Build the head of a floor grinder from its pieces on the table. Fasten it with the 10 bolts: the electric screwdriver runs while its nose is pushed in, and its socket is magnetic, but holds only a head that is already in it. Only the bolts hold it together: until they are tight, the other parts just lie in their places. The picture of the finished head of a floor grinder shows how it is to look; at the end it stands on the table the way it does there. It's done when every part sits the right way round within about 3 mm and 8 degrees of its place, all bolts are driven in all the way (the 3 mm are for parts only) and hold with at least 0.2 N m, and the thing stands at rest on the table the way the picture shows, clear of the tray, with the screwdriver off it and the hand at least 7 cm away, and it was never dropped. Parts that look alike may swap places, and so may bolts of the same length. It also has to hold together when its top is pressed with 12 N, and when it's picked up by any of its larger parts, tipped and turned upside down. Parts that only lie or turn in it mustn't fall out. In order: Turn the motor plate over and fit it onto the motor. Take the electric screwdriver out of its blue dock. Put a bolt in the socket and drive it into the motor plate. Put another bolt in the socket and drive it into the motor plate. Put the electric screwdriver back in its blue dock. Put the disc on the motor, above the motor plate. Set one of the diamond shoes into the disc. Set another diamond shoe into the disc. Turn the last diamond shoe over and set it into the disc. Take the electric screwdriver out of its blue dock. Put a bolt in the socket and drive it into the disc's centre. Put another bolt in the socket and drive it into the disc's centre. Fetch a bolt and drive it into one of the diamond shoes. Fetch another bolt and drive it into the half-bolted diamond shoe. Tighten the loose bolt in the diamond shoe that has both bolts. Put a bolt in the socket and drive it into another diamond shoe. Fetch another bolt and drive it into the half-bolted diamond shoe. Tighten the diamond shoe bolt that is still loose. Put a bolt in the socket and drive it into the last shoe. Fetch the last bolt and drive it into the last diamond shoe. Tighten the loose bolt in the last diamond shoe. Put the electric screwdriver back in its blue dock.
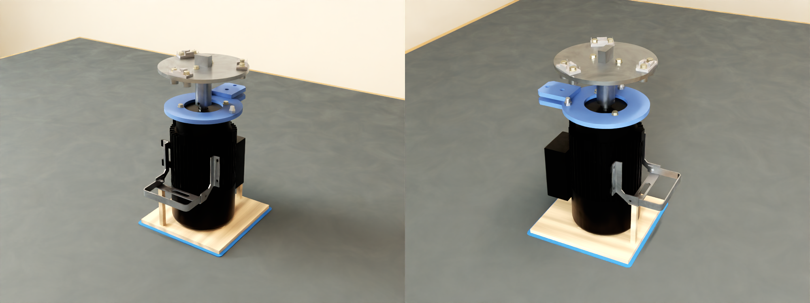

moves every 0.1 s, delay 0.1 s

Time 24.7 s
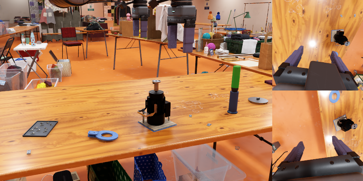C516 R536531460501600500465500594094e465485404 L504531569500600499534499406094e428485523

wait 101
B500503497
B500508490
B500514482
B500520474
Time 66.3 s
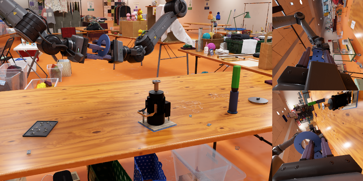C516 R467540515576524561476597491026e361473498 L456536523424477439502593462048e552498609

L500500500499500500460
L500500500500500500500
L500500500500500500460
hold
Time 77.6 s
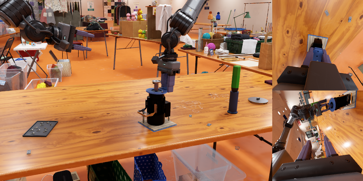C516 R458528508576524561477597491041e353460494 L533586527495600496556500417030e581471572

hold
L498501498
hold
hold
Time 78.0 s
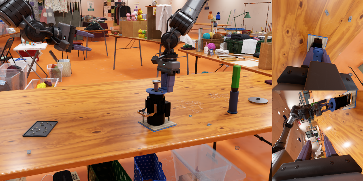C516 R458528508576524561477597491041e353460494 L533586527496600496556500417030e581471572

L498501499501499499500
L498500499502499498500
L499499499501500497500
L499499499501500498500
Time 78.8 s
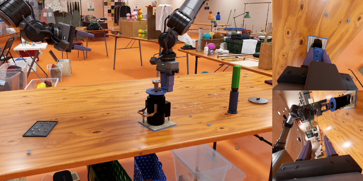C516 R458528508576524561477597491041e353460494 L533585527500600500556500417030e579472569

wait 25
L500499500500500500516
hold
hold
hold
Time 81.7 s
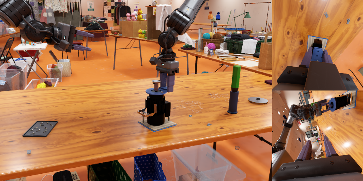C516 R458528508576524561477597491041e353460494 L533585527500600500556500417044e579472569

hold
L500497500
L500491500
L500482500
L501474500500500500503
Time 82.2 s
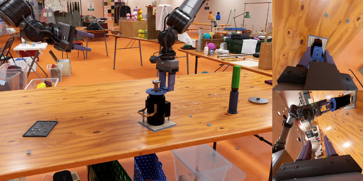C516 R458528508576524561477597491041e353460494 L533583527500600500556500417046e580471569

L505469501
L512468503500499499504
L524475506502497499500
L536484509504495498500
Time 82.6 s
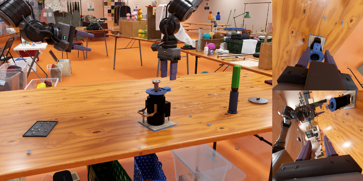C516 R458528508576524561477597491041e353460494 L535570527501600499557499418050e585465571

L544490511505493497500
L547492511505491496503
L548492512506491496500
L549492512506491496500
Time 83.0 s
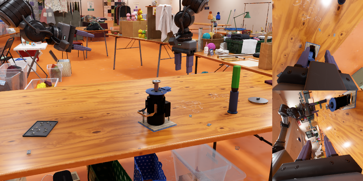C516 R458528508576524561477597491041e353460494 L554564532505600506565502424053e592458577

L549493512505491495500
L548492512505491495500
L548492512505491495500
L549492511505491495504
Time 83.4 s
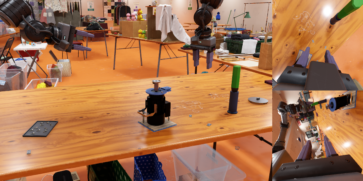C516 R458528508576524561477597491041e353460494 L576560537510598516575503434053e596453582

L549492512505491495500
L548492512505492494505e505486499
L546493511504492494500
L545494510503493495500
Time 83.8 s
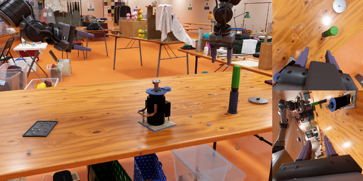C516 R458528508576524561477597491041e353460494 L597557543515596525584501445058e598448584

L535503511503495497500
L524512510
L513514507500500499500
L506511505
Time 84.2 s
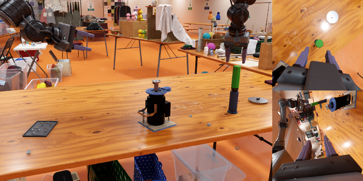C516 R458528508576524561477597491041e353460494 L613558547517594530588499452058e598447583

L502506502
L500502500
hold
hold
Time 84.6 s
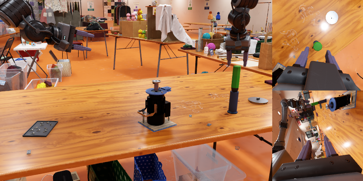C516 R458528508576524561477597491041e353460494 L615561549518594529588498452058e598448584

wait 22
L500501500
L501505502
L501510504
L501515505
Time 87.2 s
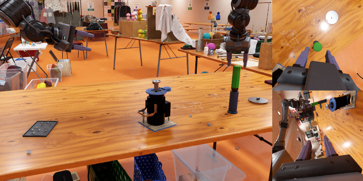C516 R458528508576524561477597491041e353460494 L615563549518594529588498452058e598449584

L502517505
L502515506
L503514505500500500500
L502513504
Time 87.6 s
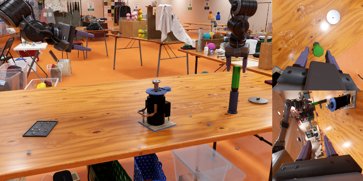C516 R458528508576524561477597491041e353460494 L616570552518594529588499452058e596452583

L502513503
L503513505
L502512505
L502510503
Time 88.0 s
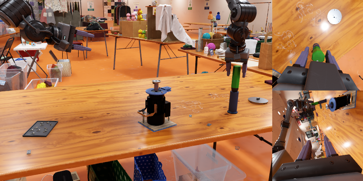C516 R458528508576524561476597491041e353460494 L617576554518594530588499452058e594456582

L501508502
L501505502
L501503501
L501502500
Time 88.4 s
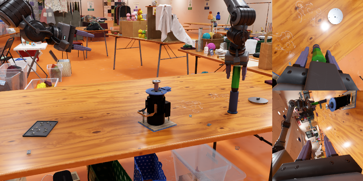C516 R458528508576524561477597491041e353460494 L618579555518594530588499452058e593458581

hold
hold
L500500500500500500460
L500500500500500500460
L500500500500500500460
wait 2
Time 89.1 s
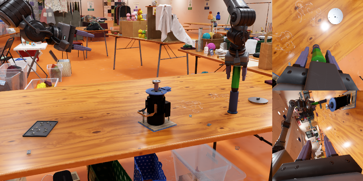C516 R458528508576524561477597491041e353460494 L618579555518594530588499452058e593458581

L500500500500500500460
L500500500500500500490
L500500500500500500490
L500500500500500500490
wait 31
R498502500 L500498500
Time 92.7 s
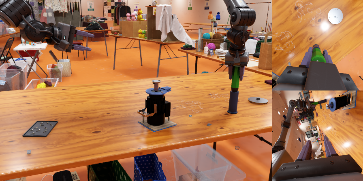C516 R458528508576524561477597491041e353460494 L618579555518594529588499452037e593458581

R494506501 L500493500
R489512501497500501503 L500484500
R485518501494500501500 L500474500
R482523501490499502496 L500465500
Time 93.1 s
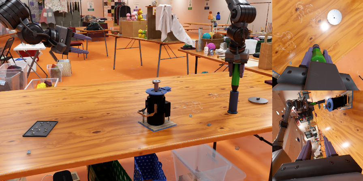C516 R454532508576526560476596488041e353459494 L618574555518594529588498452037e595456583

R479526502486498503500 L501457500
R477528501484498503490 L501453500
R476529501483498504500e493491505 L501453500e510473512
R475529500482497504495 L496455499e508471507
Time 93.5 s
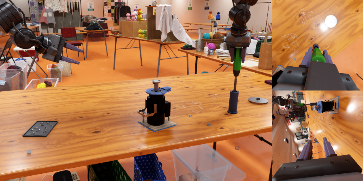C516 R444544509573542555472590467034e351456494 L618555555518594529588498452037e600446590

R475530500482496504500 L487460496500498500500e507471502
R475530500483495505500 L476470493499494500500e505475497
R475528501483495505500 L467481492497488500500e502482494
R475528501483495505496 L463488490496484500500e501485492
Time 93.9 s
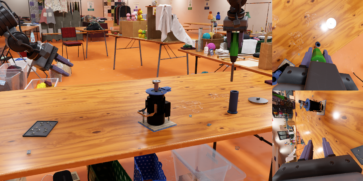C516 R433558509566560545470576442032e348453496 L610540553516594529591497458037e603433592

R475529501484494506500 L465492490495483500500e500487491
R475529500484494506500 L468493491496483500500
R474529500484493506500 L469493491496482500500e500493494
R474529501485493507496 L468494492496482500500e500493493
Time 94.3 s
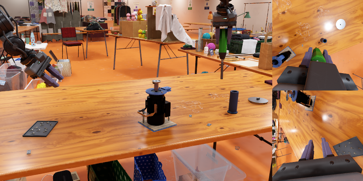C516 R422571509556575534471557423028e347452498 L594537548509596525598495484037e603428589

R475527501485493508500 L468492491496483500500
R475527500485492508497 L469492490496483500500
R474529500486492508500 L469493491497482501500
R474528500486491508500 L468493491497482501500
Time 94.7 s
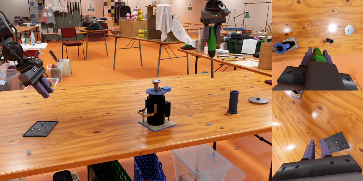C516 R410584510544587521476534409021e347454501 L580534544503598521599494511037e603427587

R474527501487491508500 L469493491497482501500e499499493
R473526500487491509496 L469492491498482501500
R474526501487491509500 L469491491498482501500e498498491
R476525500489492509500 L468492491498482502500
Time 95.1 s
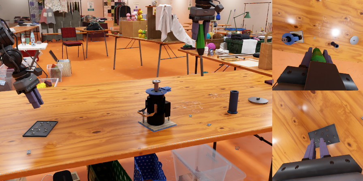C516 R398596510530595508487512402017e347459506 L566531540497598517592497538037e603427584

R479523501492494507500 L468493492499482502500
R482519500495496505500 L469493492499483502500
R486514500497498503500 L469492491499483502500
R492509500498499501503 L469492490499482502500
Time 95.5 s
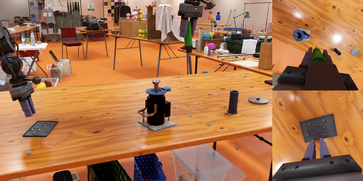C516 R388606510520598499495500400017e349465511 L552528536489599513578500562037e601428580

L469492490499482502500
R499500500 L469492491500482503500e496502488
L468492491500482503500
R500500500500500500494 L469492491500482503500
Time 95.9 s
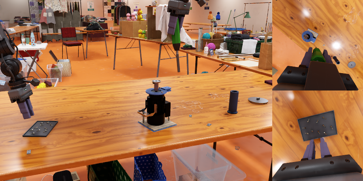C516 R387608510520598498495499400020e350466513 L538525531483598509558503581037e600430575

L469492492501483503500
L469492491501483503500
R501500499500500500504 L469492491501482504500
L469491491501482504500
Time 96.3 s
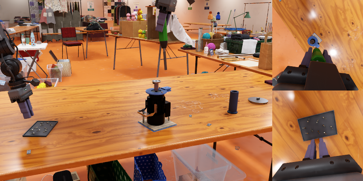C516 R387607510520598498495499400014e350466512 L523521527476597504534504594037e597433569

L469492491502483504500e491504484
L469493491502483504500
L469492491502483504500
L470492492502486504500
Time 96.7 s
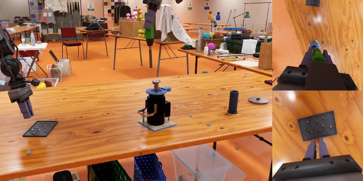C516 R387608510520598498495499400014e350466513 L510518523470595500507502600037e593436562

L472492493502489503500
L475493493501493502500
L480495494501496501500
L487496497
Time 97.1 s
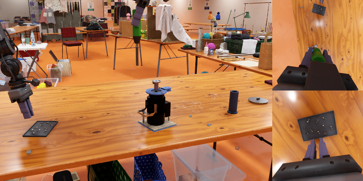C516 R387608510520598498495499400014e350466513 L498515520466594497492500600037e588439554

L494497499
hold
hold
hold
hold
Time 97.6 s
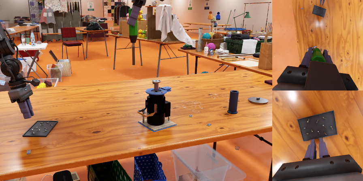C516 R387608510520598498495499400014e350466513 L495515520466594498491499600037e585439551

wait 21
R501500500500500501500
R501501499500499502500
R502501499500498505500
R502501499499497507503
R503502498499496510500
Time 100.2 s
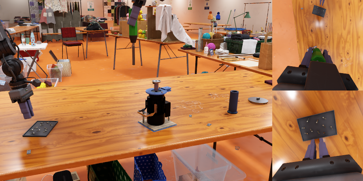C516 R387608510516599499497499400014e350467512 L495515520466594498491499600037e585439551

R503503497499495512500
R503503497499494514500e509510491
R502502498500493515497e512511487
R502502497500494515500e514512488
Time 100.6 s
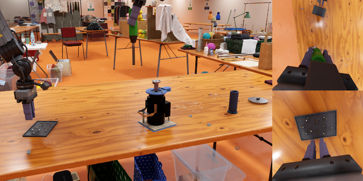C516 R388609509498600498505498400017e353470510 L495515520466594498491499600037e585439551

R501503498500495514500e515513489
R501503499500495511500 Le501497500
R500502499501496509500e512509494
R502506499501498506500
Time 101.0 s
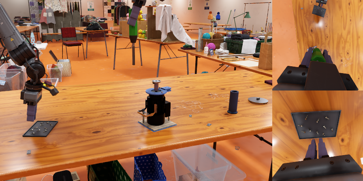C516 R389610508479598496514499401011e359476506 L495515520466594498491499600037e586439551

R506512497500499502500e514511493
R504513499
R502510498e510506496
R500506500
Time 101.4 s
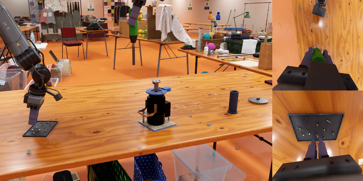C516 R390614507474596496516501401011e365480503 L495515520466594498491499600037e586439551

hold
hold
hold
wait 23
R499501500
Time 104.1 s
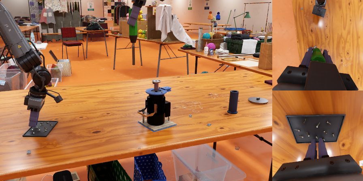C516 R390616507474596497516501401011e367481503 L495515520466594498491499600037e586439551

R499503500500501500500e504501496
R500503501
R500502500500501500500e504502496
R499502501
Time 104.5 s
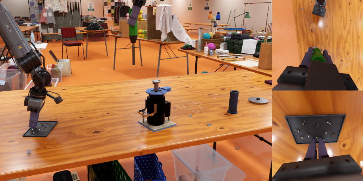C516 R390617507474596497515501401011e368481502 L495515519466594498491499600037e586439551

R499502499
R500503499
hold
hold
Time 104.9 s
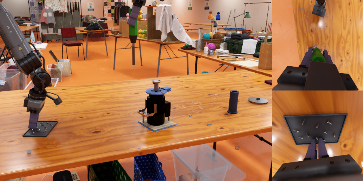C516 R390618507473596497515501401011e369482501 L495515520466594498491499600037e586439551

R500500500500500500496
hold
R500501500
hold
hold
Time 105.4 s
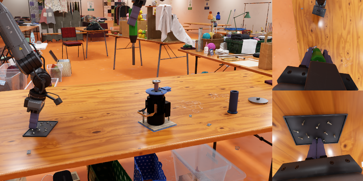C516 R390618507473596497515501401005e369482501 L495515520466594498491499600037e586439551

hold
hold
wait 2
R501500500500500499500
R502500500500500498500
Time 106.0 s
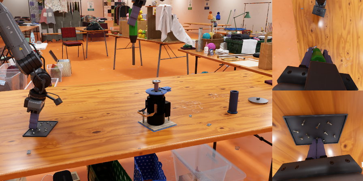C516 R390618507473596497515501401005e369482501 L495515520466594498491499600037e586439551

R502500500500500497500
R502501500500500496500
R503501501501500496500
R503500501501500496500
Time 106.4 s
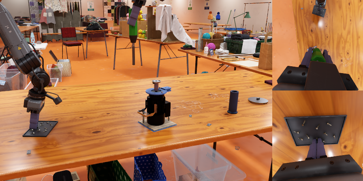C516 R391618507478597497515500401005e368481501 L495515520466594498491499600037e586439551

R503501500501500492500
R502502500501500487500
R500501500501500488500
R500501500501500494500
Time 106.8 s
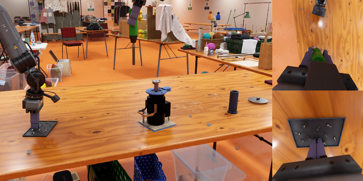C516 R392619507490600499515500401005e366479501 L495515520466594498491499600037e586439551

R502501500
R502501500
R501501500500500500495
hold
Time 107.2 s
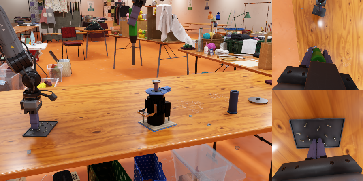C516 R392619508496600500515500401005e365479501 L495515520466594498491499600037e586439551

hold
hold
hold
hold
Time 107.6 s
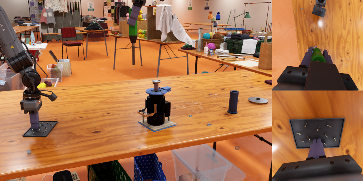C516 R392619508496600500515500401001e365479501 L495515520466594498491499600037e586439551

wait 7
R500499500
R500495500 L501500500500499500500
R504489500 L501500501
R516484502500500497500 L500499501500499500500
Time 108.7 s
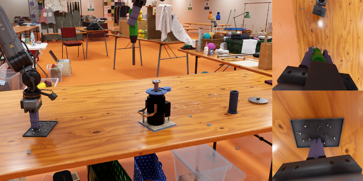C516 R393618508495600500515500401001e365478501 L495515520466594497490499600037e586439551

R528482504500501493500 L500499501500498500500
R535482505501501488500
R540483506501500484500
R542483506501500482500
